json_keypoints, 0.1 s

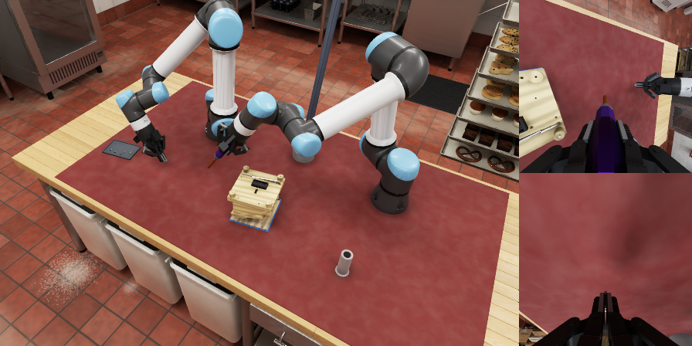R 411 -471 80, -1 47 -88, -100 -5 -1, 2. L 401 -138 276, 0 -54 -84, 0 -84 54, 30. Camera 1221 484 1143, -62 -36 -70, -52 85 2
{"right": {"points": [412.8, -526.6, 186.3, 422.1, -470.1, 80.3, 400.5, -471.1, 80.1]}, "left": {"points": [401.1, -73.7, 376.9, 401.1, -159.4, 289.2, 401.4, -117.0, 262.2]}}

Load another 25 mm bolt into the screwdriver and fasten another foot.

{"right": {"points": [415.4, -489.9, 179.9, 424.8, -422.2, 80.7, 404.8, -422.7, 80.5]}, "left": {"points": [410.4, -72.7, 351.3, 410.1, -162.7, 269.4, 410.2, -131.0, 244.5]}}
